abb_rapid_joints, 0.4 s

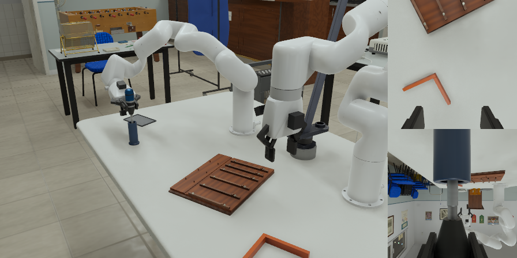R joints -28 49 -19 77 60 120 37, 543 -478 178, -3 97 -26, -100 -3 0, 37. L joints 3 -26 0 138 1 68 -87, 399 306 251, -1 -2 -100, -100 0 1, 66. Camera 1018 978 688, -44 -81 -39, -88 48 -3
T_ROB_R: MoveAbsJ [-28.3,48.9,-18.7,76.6,60.4,119.7,37.0], vmax, fine, tool0;
T_ROB_R: g_MoveTo 37.0;
T_ROB_L: MoveAbsJ [3.0,-26.3,0.3,138.2,1.3,68.2,-87.4], vmax, fine, tool0;
T_ROB_L: g_MoveTo 66.3;

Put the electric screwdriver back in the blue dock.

T_ROB_R: MoveAbsJ [-28.3,49.8,-18.5,76.7,60.2,119.1,36.1], vmax, fine, tool0;
T_ROB_R: g_MoveTo 0.0;
T_ROB_L: MoveAbsJ [3.0,-26.3,0.3,138.2,1.3,68.2,-87.3], vmax, fine, tool0;
